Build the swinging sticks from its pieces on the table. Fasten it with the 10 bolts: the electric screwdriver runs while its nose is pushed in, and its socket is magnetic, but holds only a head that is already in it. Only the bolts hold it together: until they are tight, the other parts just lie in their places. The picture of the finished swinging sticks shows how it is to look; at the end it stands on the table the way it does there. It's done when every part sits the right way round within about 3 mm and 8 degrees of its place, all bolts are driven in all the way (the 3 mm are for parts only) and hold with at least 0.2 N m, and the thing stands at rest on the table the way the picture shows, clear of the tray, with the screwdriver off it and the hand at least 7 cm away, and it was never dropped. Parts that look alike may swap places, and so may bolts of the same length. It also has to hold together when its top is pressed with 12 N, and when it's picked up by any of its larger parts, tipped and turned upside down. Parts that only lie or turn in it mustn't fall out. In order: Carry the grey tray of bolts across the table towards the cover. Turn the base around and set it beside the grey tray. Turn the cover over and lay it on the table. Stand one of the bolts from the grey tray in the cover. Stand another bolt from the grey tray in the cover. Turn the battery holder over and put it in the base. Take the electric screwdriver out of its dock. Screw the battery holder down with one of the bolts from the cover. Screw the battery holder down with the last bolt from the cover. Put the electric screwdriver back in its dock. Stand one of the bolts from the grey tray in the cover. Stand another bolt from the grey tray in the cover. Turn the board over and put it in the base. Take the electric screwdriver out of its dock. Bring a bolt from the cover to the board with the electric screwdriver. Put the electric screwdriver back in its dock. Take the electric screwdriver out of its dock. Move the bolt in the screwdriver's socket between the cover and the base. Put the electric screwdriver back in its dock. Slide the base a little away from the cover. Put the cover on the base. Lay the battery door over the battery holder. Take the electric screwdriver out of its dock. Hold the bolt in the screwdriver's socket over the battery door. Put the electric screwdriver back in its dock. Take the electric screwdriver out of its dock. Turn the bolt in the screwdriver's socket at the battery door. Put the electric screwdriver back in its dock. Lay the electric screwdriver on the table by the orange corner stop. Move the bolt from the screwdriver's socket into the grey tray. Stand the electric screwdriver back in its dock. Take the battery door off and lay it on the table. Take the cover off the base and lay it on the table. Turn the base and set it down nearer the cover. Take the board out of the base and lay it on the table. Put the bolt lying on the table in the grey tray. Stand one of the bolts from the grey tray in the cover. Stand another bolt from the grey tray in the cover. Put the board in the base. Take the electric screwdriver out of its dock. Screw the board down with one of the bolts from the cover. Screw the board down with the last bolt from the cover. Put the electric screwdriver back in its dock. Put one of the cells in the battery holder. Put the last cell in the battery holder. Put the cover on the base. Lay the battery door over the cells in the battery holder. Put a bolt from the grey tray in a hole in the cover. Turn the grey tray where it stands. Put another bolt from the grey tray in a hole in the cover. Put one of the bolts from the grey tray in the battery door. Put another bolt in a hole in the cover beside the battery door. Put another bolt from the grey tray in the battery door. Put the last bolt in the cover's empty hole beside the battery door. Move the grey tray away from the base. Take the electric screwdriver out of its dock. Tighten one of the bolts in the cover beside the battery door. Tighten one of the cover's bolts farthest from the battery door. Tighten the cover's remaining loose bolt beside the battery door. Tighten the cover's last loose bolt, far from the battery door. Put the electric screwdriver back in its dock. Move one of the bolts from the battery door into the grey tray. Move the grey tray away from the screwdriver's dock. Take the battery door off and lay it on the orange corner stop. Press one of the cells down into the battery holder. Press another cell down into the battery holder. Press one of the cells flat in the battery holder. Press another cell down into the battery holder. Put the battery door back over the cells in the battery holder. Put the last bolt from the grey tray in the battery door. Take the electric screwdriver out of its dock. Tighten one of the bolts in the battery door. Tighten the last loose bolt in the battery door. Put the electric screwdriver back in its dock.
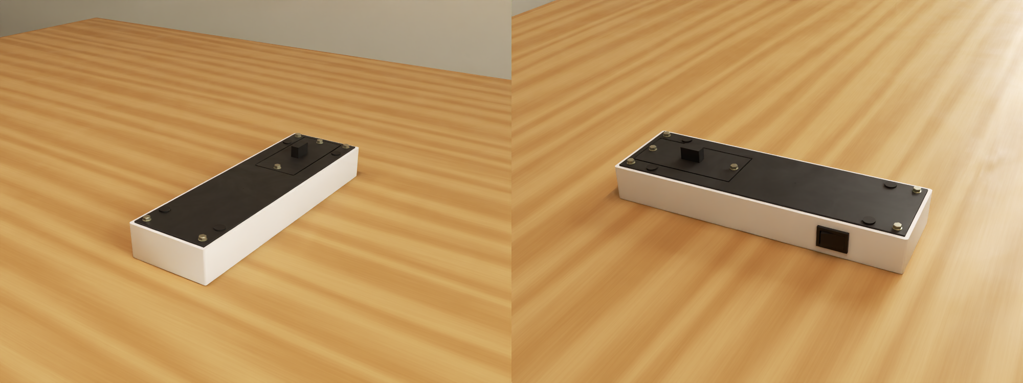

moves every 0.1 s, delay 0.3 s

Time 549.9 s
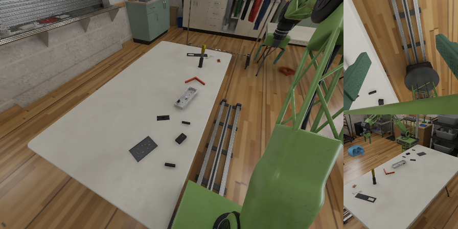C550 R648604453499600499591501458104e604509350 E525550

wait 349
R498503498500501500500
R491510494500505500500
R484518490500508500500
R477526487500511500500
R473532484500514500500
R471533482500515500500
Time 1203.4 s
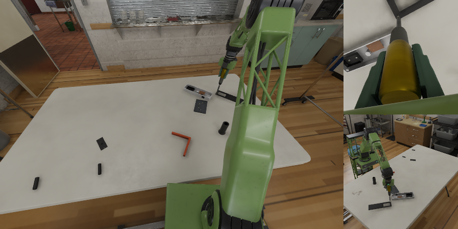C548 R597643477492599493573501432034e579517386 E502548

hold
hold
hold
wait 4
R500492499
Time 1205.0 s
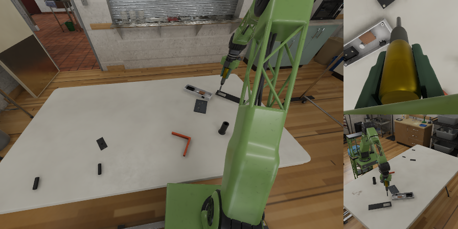C548 R595634463492599494564501423034e577507375 E502548

R493489450499512500500
R493490450499512500500
R493491452499512500500
R494491453500512500500
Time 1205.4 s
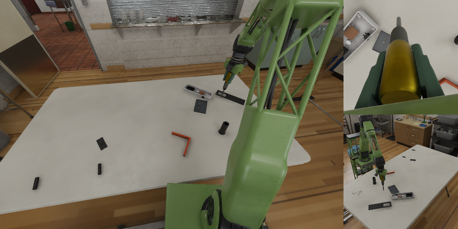C548 R592630441491600496548501412034e575493359 E502548

R494490453500512500500
R495489454499512500500
R496489455499512500500
R494489454499512500500
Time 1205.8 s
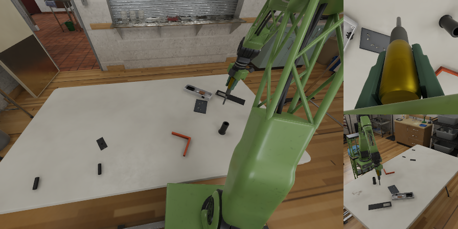C548 R590626420490600498530501405034e572483343 E502548

R490489452500512500500
R489490454500511500500
R492491458499510501500
R496492468499509501500
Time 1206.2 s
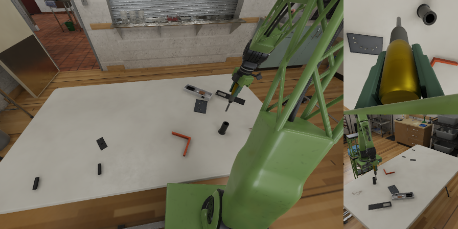C548 R587622399490599500512501401034e569475326 E502548

R498494479499506500500
R498497488499503500500
R499499494500501500500
hold
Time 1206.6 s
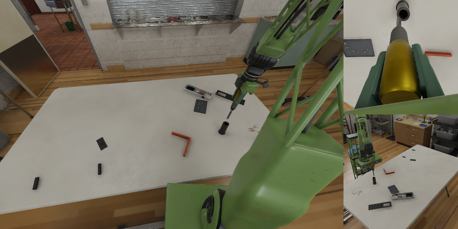C548 R584619383489599501497501400034e565469310 E502548

hold
hold
hold
hold
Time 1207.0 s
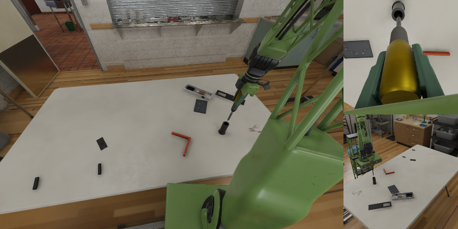C548 R584619380489599501495500400034e565468307 E502548

hold
hold
hold
hold
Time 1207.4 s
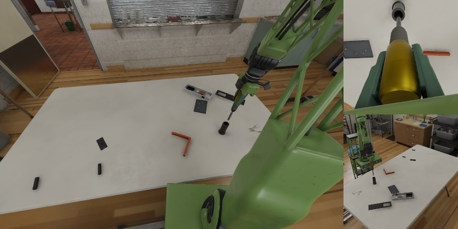C548 R584619380489599501495500400034e565468307 E502548

hold
hold
hold
hold
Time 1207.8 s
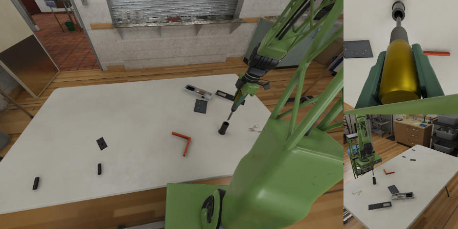C548 R584619380489599501495500400034e565468307 E502548

hold
hold
hold
hold
hold
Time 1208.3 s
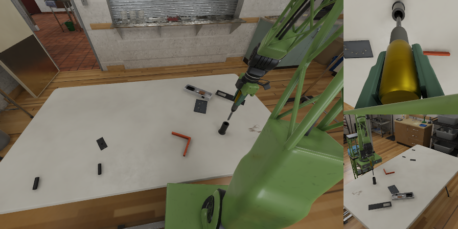C548 R584619380489599501495500400034e565468307 E502548

hold
hold
hold
hold
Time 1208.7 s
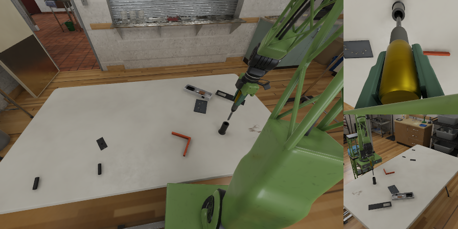C548 R584619380489599501495500400034e565468307 E502548

hold
hold
hold
hold
hold
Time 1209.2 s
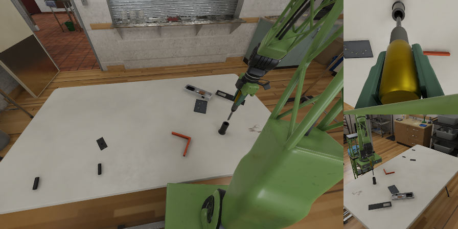C548 R584619380489599501495500400034e565468307 E502548

hold
hold
hold
hold
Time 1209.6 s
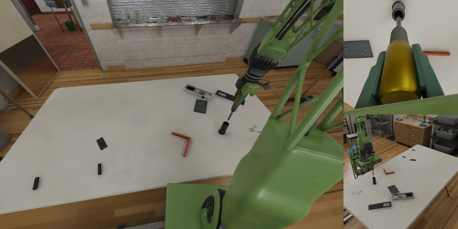C548 R584619380489599501495500400034e565468307 E502548

hold
hold
hold
hold
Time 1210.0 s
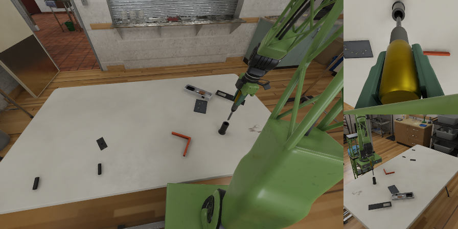C548 R584619380489599501495500400034e565468307 E502548

hold
hold
hold
hold
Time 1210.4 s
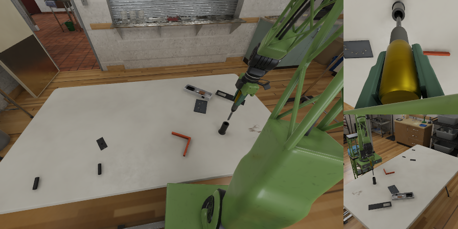C548 R584619380489599501495500400034e565468307 E502548

hold
hold
hold
R500504500
R500513499
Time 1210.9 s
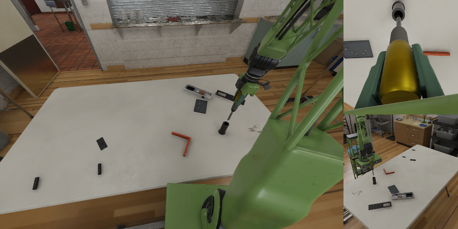C548 R584619380489599501495500400034e565468307 E502548

R500522500
R499528500
R499532499
R500533498
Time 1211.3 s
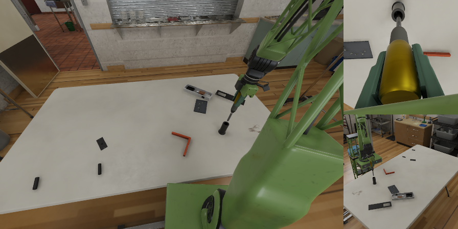C548 R584622380489599501495500400034e565468309 E502548

R501533498
R501532499
R500527499
R500520501
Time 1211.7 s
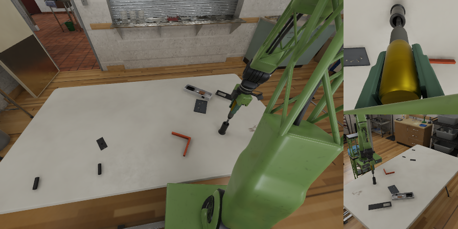C548 R584636380489599501495500400034e570473322 E502548

R500512501
R501505501
R500504501
hold
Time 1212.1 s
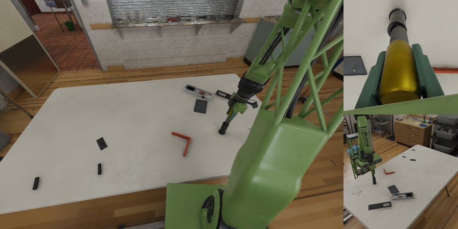C548 R584648380489599501495500400034e574479334 E502548

hold
hold
hold
hold
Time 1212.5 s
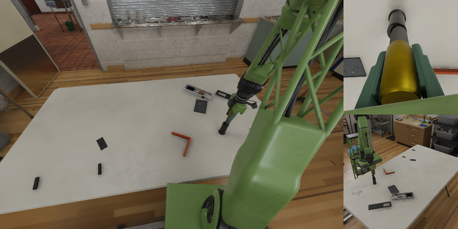C548 R584649380490599500495499400034e574479335 E502548

R500505501
R500506501
R500509501
R500499501500500500500
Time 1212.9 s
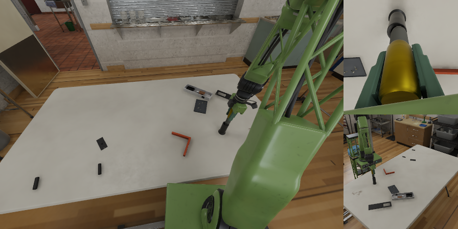C548 R584649380489599500495499400034e574479335 E502548

hold
hold
hold
hold
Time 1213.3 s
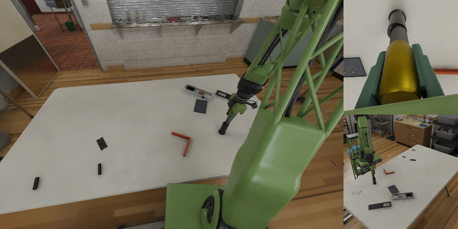C548 R584648380490599500495499400034e574479334 E502548

hold
hold
hold
hold
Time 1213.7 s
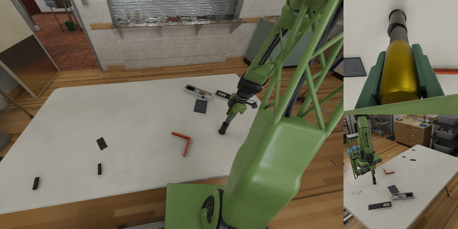C548 R584649380489599500495499400034e574479334 E502548

R500500500501500500522
hold
hold
hold
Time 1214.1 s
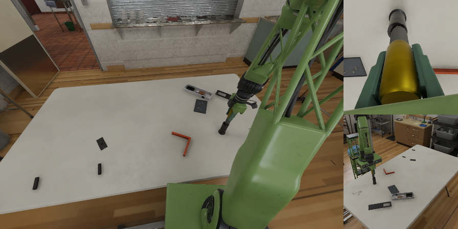C548 R584649380489599500495500400034e574479334 E502548

hold
R500491500
R500480500
R500468500
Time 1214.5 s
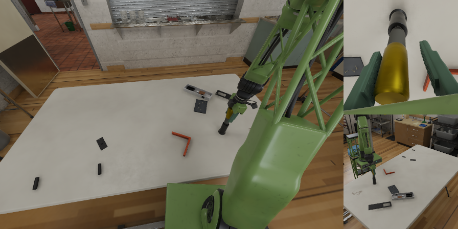C548 R584649380489599501495500400056e574479334 E502548

R500460502500499500500
R499457499500494500500
R498458497499489501505
R497463496499483502500
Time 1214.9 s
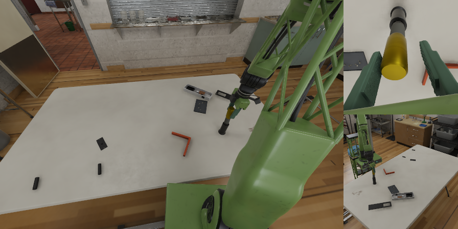C548 R584638380489599501495500400056e571475326 E502548

R496470495500479502503
R495482495500478502500
R496493497499480502500
R497504499499485502500
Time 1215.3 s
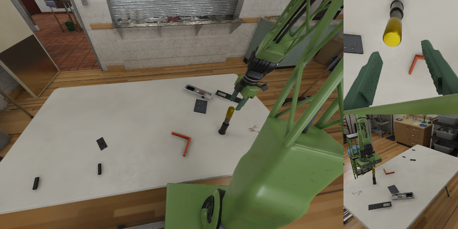C548 R583620379488599498516500401061e565469310 E502548

R497510499500490502500
R497509500500494501500
R499505500
R500502500500499500504
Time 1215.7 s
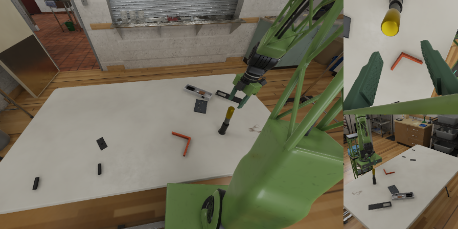C548 R581618377486599494542501409059e564468307 E502548

R500500500
R500500501500500500496
R500500500
R500500500
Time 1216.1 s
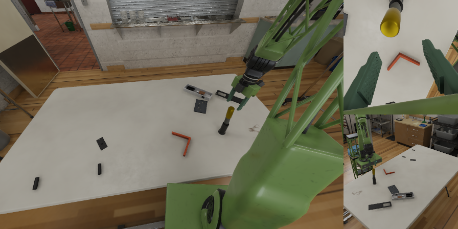C548 R580620377486599494546501411063e565468309 E502548

hold
hold
hold
hold
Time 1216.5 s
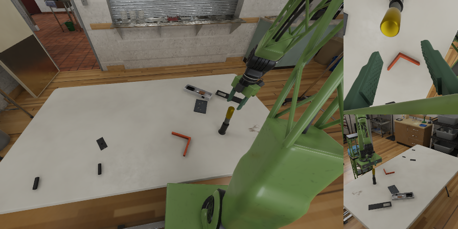C548 R580620377486599494545501411060e565468309 E502548

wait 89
R500503501
R501512504498500499500
R503523508496500498500
R504530509496500497500
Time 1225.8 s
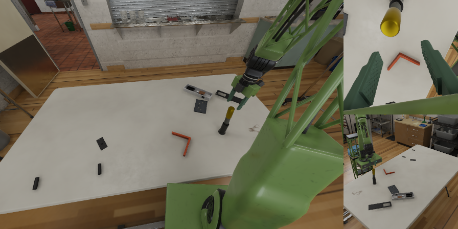C548 R580620377486599494545501411060e565468309 E502548

R504532507496500497500
R503530505
R503527503499500499500
R502524499
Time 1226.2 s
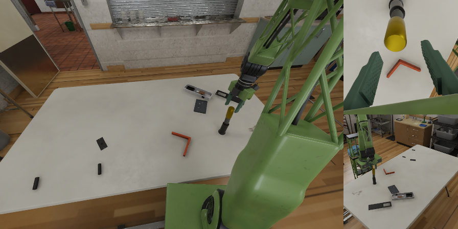C548 R582631380489599489545495411060e567472321 E502548

R502524498
R502519498
R501513498
R500509499
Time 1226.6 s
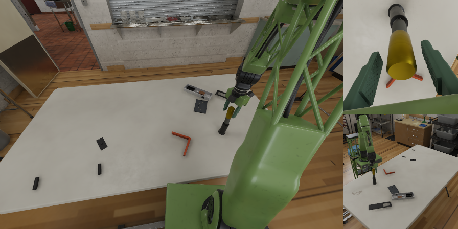C548 R583643381491599487545492411060e571478333 E502548

R500506499
hold
hold
R500500500499500500460
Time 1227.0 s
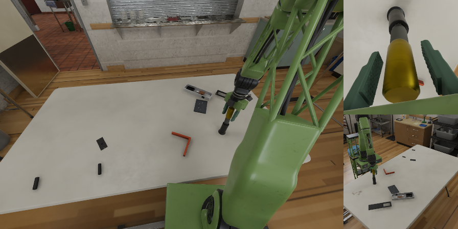C548 R583649380491599487545492411060e573481339 E502548

R500500500499500500460
R500500500500500500460
R500500500500500500460
R501500500500500500465
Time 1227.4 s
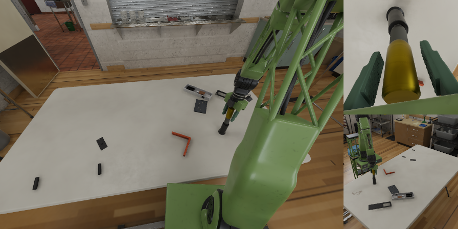C548 R583649380491599486545492411049e573482340 E502548

hold
hold
R500500500
hold
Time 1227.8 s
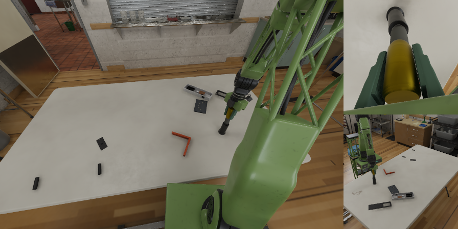C548 R583649380491599486545492411034e573482340 E502548

hold
hold
hold
hold
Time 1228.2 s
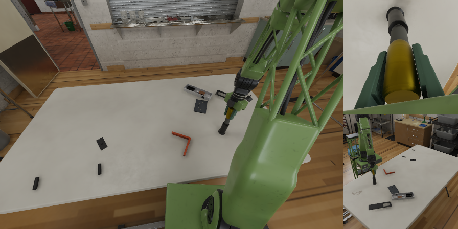C548 R583649380491599486545492411034e573482340 E502548

R500498500
R500487500
R500473500
R500461499
R500456500
R500454500
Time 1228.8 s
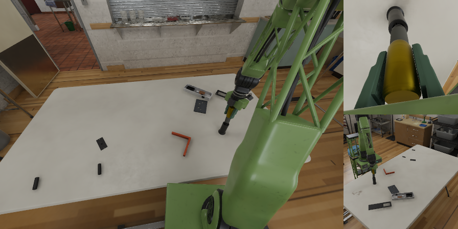C548 R583645380491599486545492411034e573480338 E502548

R502457504
R504470516500498500500
R505486530500497500500
R506500542501496501500
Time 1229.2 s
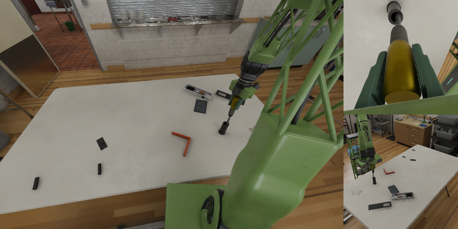C548 R583626380491599486545492411034e568473322 E502548

R506507548501495501500
R507510551501495501500
R507511552501495501500
R508511550502495501500
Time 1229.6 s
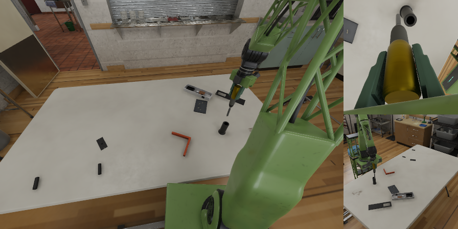C548 R586621395490599487550493414034e568474324 E502548

R507512549502495501500
R508511548501495501500
R508510548501495501500
R508511548502495501500
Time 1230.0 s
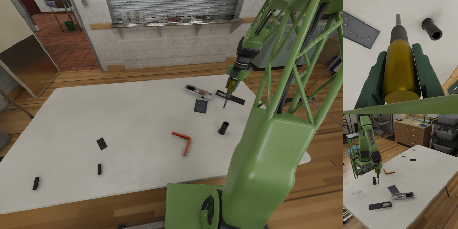C548 R589626417490599487557495418034e571482342 E502548

R508512549502495501500
R509513549501495501500
R510513549501495501500
R509511549502495501500
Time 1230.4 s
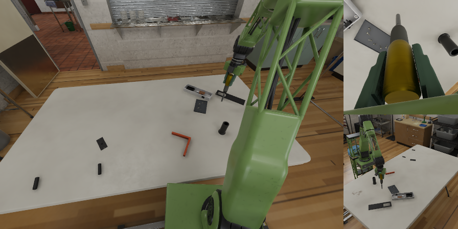C548 R592631439489599487563497423034e575493358 E502548

R508509549502495501500
R507508546502496500500
R506509541501496500500
R504507531501497500500
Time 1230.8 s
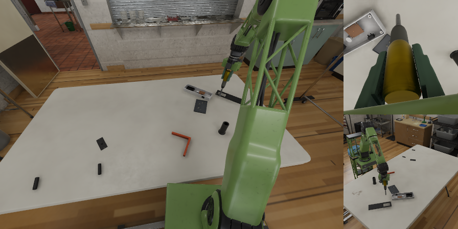C548 R596636461488599488569499428034e578506374 E502548

R503505520501498500500
R502501509
R501501504
hold
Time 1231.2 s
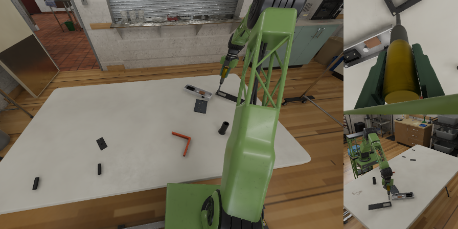C548 R598640477489599488573500432034e580518386 E502548

hold
hold
hold
hold
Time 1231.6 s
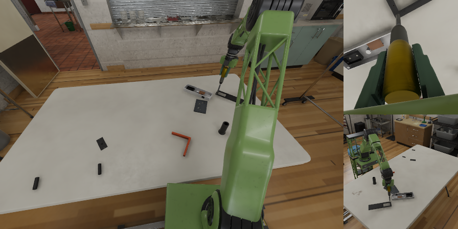C548 R599640479489599489573500432034e581520388 E502548

hold
hold
hold
hold
hold
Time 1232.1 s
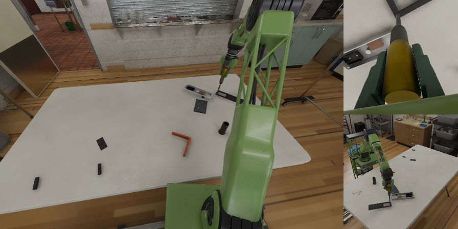C548 R599640479489599489573500432034e581520387 E502548

hold
hold
hold
hold
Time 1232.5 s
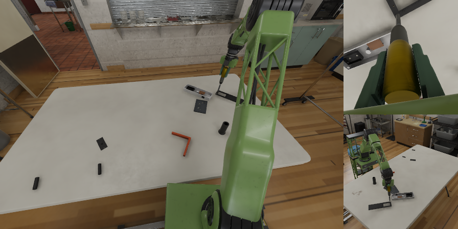C548 R599640479489599489573500432034e581520387 E502548

hold
hold
hold
hold
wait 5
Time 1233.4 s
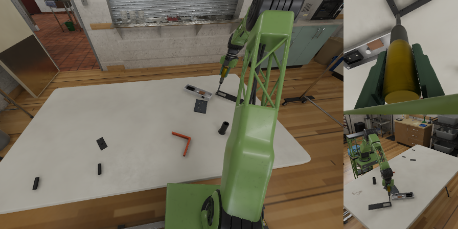C548 R599640479489599489573500432034e581520387 E502548

hold
hold
hold
hold
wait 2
